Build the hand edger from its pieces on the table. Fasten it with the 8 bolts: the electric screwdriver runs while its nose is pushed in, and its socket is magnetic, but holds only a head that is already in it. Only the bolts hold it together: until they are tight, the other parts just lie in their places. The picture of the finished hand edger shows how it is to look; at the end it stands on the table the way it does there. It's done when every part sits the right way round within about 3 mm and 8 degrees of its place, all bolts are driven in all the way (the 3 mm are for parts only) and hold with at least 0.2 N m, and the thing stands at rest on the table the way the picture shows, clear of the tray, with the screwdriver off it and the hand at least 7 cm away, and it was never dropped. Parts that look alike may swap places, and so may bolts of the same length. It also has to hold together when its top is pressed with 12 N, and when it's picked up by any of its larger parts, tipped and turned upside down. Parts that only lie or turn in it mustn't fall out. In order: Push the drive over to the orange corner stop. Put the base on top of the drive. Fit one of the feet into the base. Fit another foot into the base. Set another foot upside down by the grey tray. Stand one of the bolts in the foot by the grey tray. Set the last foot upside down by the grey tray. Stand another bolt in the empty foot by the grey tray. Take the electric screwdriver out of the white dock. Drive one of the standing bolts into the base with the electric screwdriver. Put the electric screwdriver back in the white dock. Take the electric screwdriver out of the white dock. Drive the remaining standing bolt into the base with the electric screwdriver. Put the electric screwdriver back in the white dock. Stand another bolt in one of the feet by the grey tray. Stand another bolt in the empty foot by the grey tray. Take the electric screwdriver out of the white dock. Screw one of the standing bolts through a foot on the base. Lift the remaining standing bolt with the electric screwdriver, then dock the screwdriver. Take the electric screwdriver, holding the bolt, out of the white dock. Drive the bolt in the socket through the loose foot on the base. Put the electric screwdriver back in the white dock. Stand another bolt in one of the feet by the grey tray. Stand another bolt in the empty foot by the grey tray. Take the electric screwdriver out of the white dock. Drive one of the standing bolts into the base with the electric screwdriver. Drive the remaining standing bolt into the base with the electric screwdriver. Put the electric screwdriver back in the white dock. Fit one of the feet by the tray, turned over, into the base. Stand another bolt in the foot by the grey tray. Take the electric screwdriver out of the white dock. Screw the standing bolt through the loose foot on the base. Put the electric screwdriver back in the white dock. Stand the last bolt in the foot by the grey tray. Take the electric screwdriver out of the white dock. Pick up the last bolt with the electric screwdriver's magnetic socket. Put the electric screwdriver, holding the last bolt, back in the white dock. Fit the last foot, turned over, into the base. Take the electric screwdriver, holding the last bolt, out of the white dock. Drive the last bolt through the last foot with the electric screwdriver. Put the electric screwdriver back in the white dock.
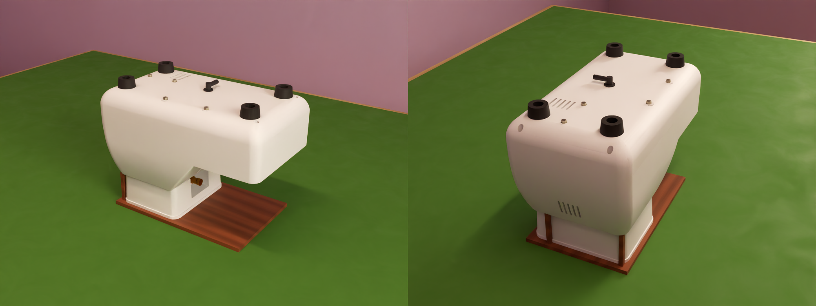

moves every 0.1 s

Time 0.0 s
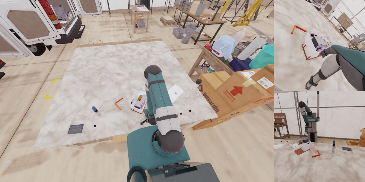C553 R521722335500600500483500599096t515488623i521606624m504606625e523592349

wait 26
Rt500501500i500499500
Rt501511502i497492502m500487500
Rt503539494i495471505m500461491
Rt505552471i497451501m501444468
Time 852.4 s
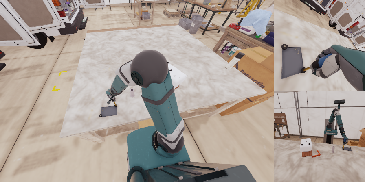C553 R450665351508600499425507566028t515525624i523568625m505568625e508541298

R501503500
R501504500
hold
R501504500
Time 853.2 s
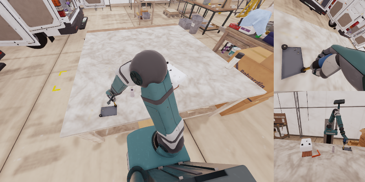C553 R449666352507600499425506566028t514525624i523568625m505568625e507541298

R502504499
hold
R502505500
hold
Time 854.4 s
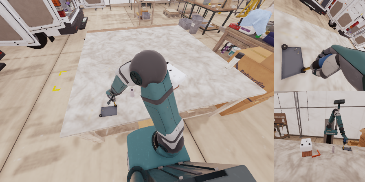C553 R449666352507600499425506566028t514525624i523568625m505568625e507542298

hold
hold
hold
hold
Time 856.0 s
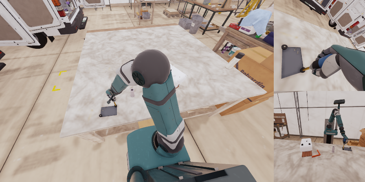C553 R450664351508600499425507566028t515525624i524568625m507568625e509540296

R502489500
R502488500
R501486500
R501486501
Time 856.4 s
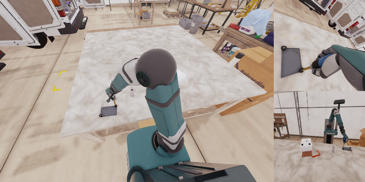C553 R450658352508600499426507566028t515525624i524568625m507568625e512538294

R501490501500500500500
hold
R500499500
hold
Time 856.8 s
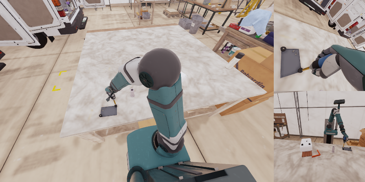C553 R451656352508600499426507566028t515525624i524568625m507568625e513538293

hold
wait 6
Rm499487495
hold
hold
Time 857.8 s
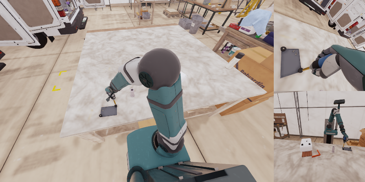C553 R451656352508600499426507566028t515525624i524568625m506568625e513538293

hold
hold
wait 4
R503496502500501500500
R510491508500503500500
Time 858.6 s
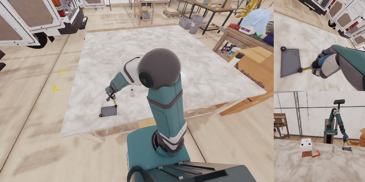C553 R451656352508600499426507567028t515525624i524568625m506568625e513538293

R517485516500506500500
R524479523500508500500
R529475528500509500500
R534474530500510500500
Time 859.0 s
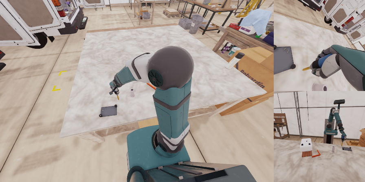C553 R459649359507600498432507573028t515525624i524568625m506568625e519535291

R537474532500511500500
R538474531500511500500
R539476529500510499500
R540475528501510499500
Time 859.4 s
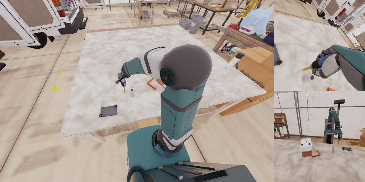C553 R475637373507600497446507584028t515525624i524568625m506568625e526534289

R541476527501510499500
R541476528500510499500
R541477528500510499500
R541476526500510500500
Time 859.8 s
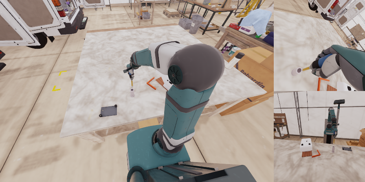C553 R491628385507600496460507591028t515525624i524568625m506568625e530533288

R542475524500510500500
R542475524500510500500
R542476525501510500500
R543477524501509499500
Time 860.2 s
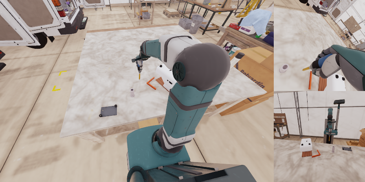C553 R508617395506600495474506596028t515525624i524568625m506568625e533533289

R543478522500509499500
R543477523500509499500
R544478524500509499500
R545480525500509499500
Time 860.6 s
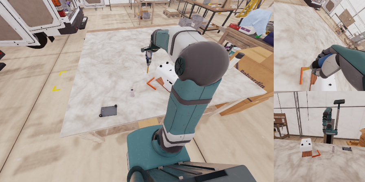C553 R526608405505600494487507599028t515525624i524568625m506568625e536534293

R547483524501509499500
R549487520501509499500
R550491517500509499500t502530489
R550497516500509500500
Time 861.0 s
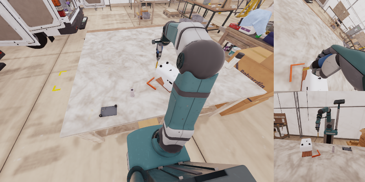C553 R543603413505600493499507600028t515525624i524568625m506568625e540537301

R549503516500509500500
R550506515501508499500
R551507514501508499500
R551507514500508499500
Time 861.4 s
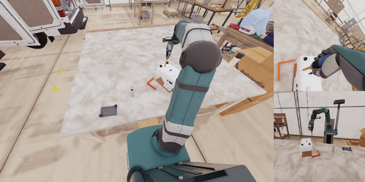C553 R567605420504600493514507599028t515525624i524568625m506568625e546541309

R550508514500508500500
R550508513501507499500
R549508512501507499500
R548508511500507500500
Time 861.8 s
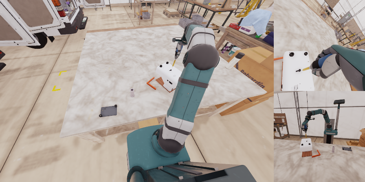C553 R585608425504600492523507597028t515525624i524568625m506568625e554548318

R543507511500506500500
R533504508501504499500
R520501504501502499500
R509499501
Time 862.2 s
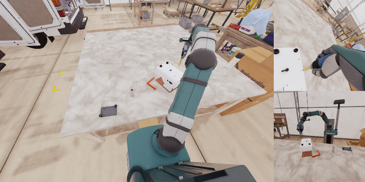C553 R601611429503600492531507595028t515525624i524568625m506568625e560555324

hold
hold
hold
hold
hold
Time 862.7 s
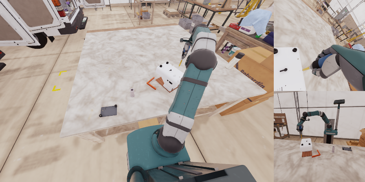C553 R603611430503600492531507595028t515525624i524568625m506568625e561555324

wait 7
Rt503530489
hold
hold
hold
R500502500
R499507499
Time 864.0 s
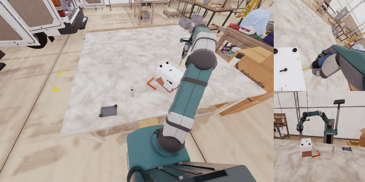C553 R603612430503600492531507595028t515525624i524568625m506568625e561556324

R498509499500501501500
R498508500
R498506500
R499505500
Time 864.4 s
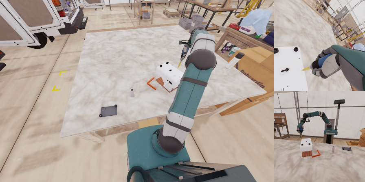C553 R602616430502600492532507594028t515525624i524568625m506568625e560556324

R500503499
hold
R500499500
hold
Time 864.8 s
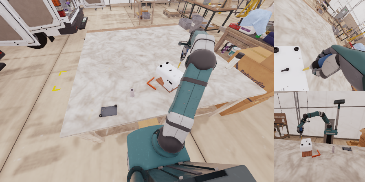C553 R602617430502600492532507594028t515525624i524568625m506568625e561556324

hold
hold
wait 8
R500499499
R500502499
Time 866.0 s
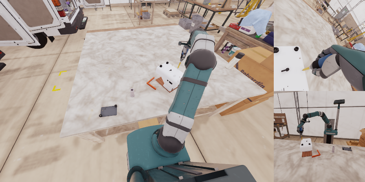C553 R602617430502600492532507594028t515525624i524568625m506568625e561556324

R501504499
R501505500
R500506500
R499505499
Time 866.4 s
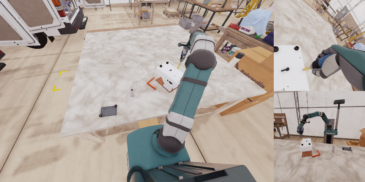C553 R602620430502600492532507594028t515525624i524568625m506568625e561556324

R499504499
R499505499
R500506500
R500505500
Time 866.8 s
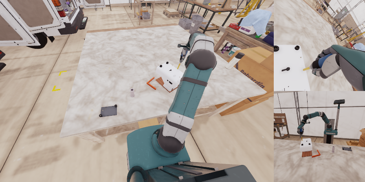C553 R602621430503600493532506595028t515525624i524568625m506568625e561556324

R500505500
R499505500
R500506500
hold
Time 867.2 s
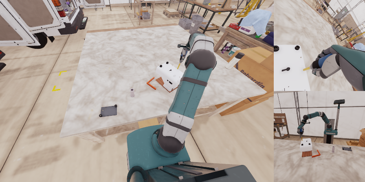C553 R602621430503600493532506595028t515525624i524568625m506568625e561556325

Rm500487496
R499505500
hold
R499506499
